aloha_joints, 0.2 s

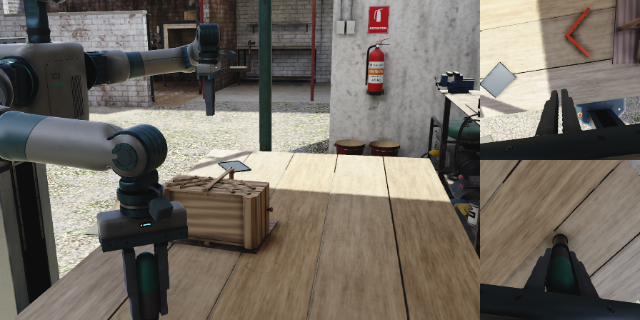R joints 85 60 -87 56 -92 87 -130, 653 -653 897, 1 -1 -100, -81 -58 0, 33. L joints 90 61 -71 125 -78 105 -115, 468 321 1044, -1 1 -100, -1 -100 -1, 7. Torso joints 681. Base. Camera 962 -1292 1329, -23 94 -26, 97 23 -2
[1.578, 1.072, -1.244, 2.187, -1.369, 1.840, -2.007, 0.06, 1.482, 1.040, -1.524, 0.969, -1.603, 1.511, -2.261, 0.25, 0.681, 0.000, 0.000, 0.000]

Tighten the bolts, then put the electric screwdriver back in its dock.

[1.578, 1.072, -1.244, 2.187, -1.369, 1.840, -2.007, 0.07, 1.469, 1.042, -1.523, 0.970, -1.601, 1.499, -2.264, 0.18, 0.681, 0.000, 0.000, 0.000]
